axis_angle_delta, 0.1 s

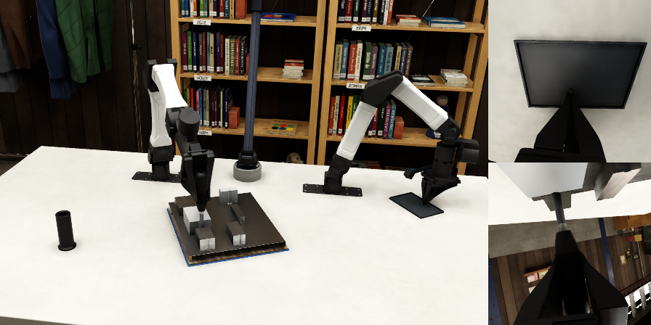R 477 -61 152, 78 45 -43, -50 87 0, 32. L 124 593 16, 0 0 -100, -92 -39 0, 2. Camera 1689 208 791, -91 -12 -40, -14 99 2

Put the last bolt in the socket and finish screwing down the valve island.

right position: 0.0 0.0 0.0; rotation: -0.68 0.03 0.73 0.1; gripper: 2.2
left gripper: 0.0
